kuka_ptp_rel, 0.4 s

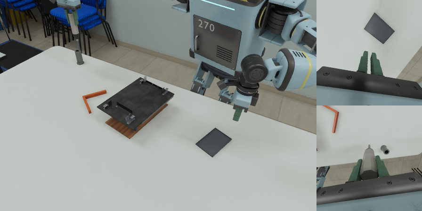R joints 106 65 -81 55 -96 100 -30, 487 -625 328, 0 -1 -100, 34 -94 0, 33. L joints 95 67 -86 118 -95 88 -18, 399 323 230, 1 0 -100, -94 -35 -1, 9. Torso joints 491. Base. Camera 1055 522 826, -55 -50 -67, -69 72 3

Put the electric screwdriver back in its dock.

R: PTP_REL {A1 0.08, A2 0.09, A3 0.01, A4 0.55, A5 -0.02, A6 0.13, A7 0.44}
R: GRIP(1.0)
L: PTP_REL {A1 -0.08, A2 0.24, A3 -0.01, A4 -0.10, A5 0.02, A6 -0.17, A7 -0.34}
L: GRIP(9.5)
SET_base({forward 12.0, left -55.6, turn_left -3.55})
